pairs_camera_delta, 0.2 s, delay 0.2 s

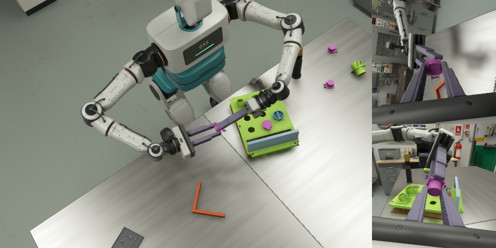R 120 22 1726, 92 -34 19, 39 83 -40, 28. L 147 4 1714, -81 51 28, 33 -1 95, 34. Base. Camera 1663, -14 -52 -85

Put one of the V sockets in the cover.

R: position x=+0 y=+0 z=+0 grip=+13 | L: position x=+0 y=+0 z=+0 rotation rx=-0.1 ry=+0.1 rz=+0.0 grip=-12 | base forward=+0 left=+0 turn_left=+0.0
